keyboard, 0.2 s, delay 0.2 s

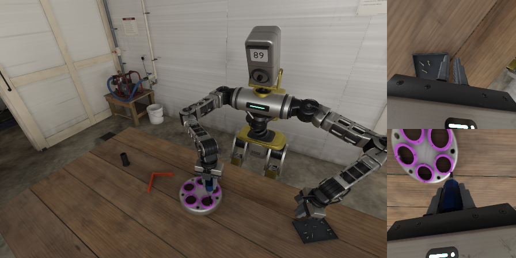R 25 660 573, 0 100 0, 94 0 -33, 33. L 398 780 500, -26 95 18, 12 -15 98, 10. Base. Camera 854, -4 54 84, 100 7 0

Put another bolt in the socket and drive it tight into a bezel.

R> x10 L> d28 f15 s7 k4 q3 l5
